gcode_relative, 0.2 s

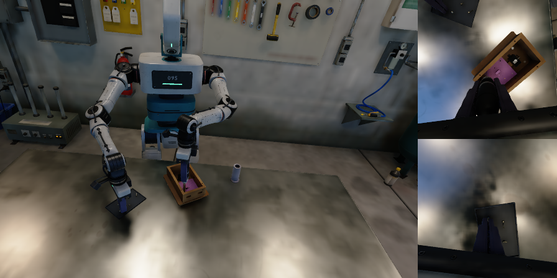R 605 -235 15, 0 0 -100, -90 -44 0, 2. L 568 30 151, 1 1 -100, -95 32 -1, 34. Base. Camera 1312 -71 855, -80 20 -56, 19 98 9

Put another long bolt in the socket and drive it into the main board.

T1 G91 G1 X0.0 Y0.0 Z0.0 A0.0 B0.0 C0.0 S0.2
T2 G91 G1 X0.0 Y0.0 Z0.0 A0.0 B0.0 C0.0 S24.2
